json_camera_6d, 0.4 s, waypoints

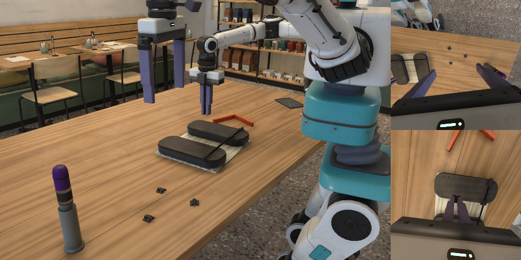R 43 -75 1281, 0 92 40, 84 21 -49, 10. L -72 -97 781, 0 92 40, -44 36 -82, 128. Base. Camera 565, 0 -92 -40
{"right": {"position": [0.043, -0.075, 1.281], "rotation": [0.538, -0.334, 0.774, 0.843, 0.212, -0.494], "gripper": 0.010}, "left": {"position": [-0.072, -0.097, 0.781], "rotation": [0.896, 0.177, -0.407, -0.444, 0.358, -0.821], "gripper": 0.128}, "base": [0.000, 0.000, 0.000]}

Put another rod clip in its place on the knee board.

{"right": {"position": [0.030, -0.077, 1.346], "rotation": [0.537, -0.328, 0.777, 0.844, 0.218, -0.491], "gripper": 0.000}, "left": {"position": [-0.072, -0.097, 0.781], "rotation": [0.896, 0.176, -0.407, -0.443, 0.358, -0.822], "gripper": 0.128}, "base": [0.000, 0.000, 0.000]}
